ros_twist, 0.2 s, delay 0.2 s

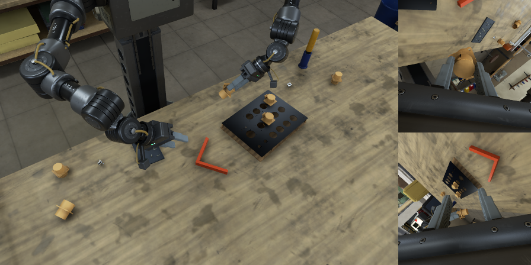R 651 -205 267, 9 72 -69, -45 -59 -68, 47. L 509 122 216, -22 -71 -67, 20 -71 68, 36. Base. Camera 1138 -460 1047, -49 34 -80, 54 84 3

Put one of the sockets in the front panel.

right_twist: {linear: {x: -0.101, y: -0.156, z: 0.000}, angular: {x: -0.66, y: 0.15, z: -0.15}}
right_gripper: {position: 0.047}
left_twist: {linear: {x: 0.025, y: 0.054, z: -0.038}, angular: {x: 0.48, y: -0.37, z: -0.31}}
left_gripper: {position: 0.000}
cmd_vel: {linear: {x: 0.000, y: 0.000}, angular: {z: 0.00}}
